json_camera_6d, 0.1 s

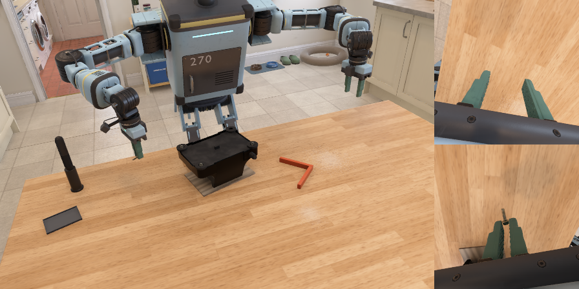R -277 34 1207, 10 85 52, -59 -38 72, 11. L 557 -218 1395, 8 84 53, 46 44 -77, 51. Base. Camera 1550, -7 -84 -53
{"right": {"position": [-0.277, 0.034, 1.207], "rotation": [-0.804, 0.376, -0.460, -0.586, -0.377, 0.717], "gripper": 0.011}, "left": {"position": [0.557, -0.218, 1.395], "rotation": [0.885, -0.307, 0.350, 0.458, 0.445, -0.770], "gripper": 0.051}, "base": [0.000, 0.000, 0.000]}

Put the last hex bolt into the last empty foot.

{"right": {"position": [-0.274, 0.010, 1.189], "rotation": [-0.622, 0.478, -0.620, -0.767, -0.213, 0.605], "gripper": 0.000}, "left": {"position": [0.557, -0.218, 1.395], "rotation": [0.885, -0.306, 0.351, 0.458, 0.439, -0.773], "gripper": 0.051}, "base": [0.000, 0.000, 0.000]}
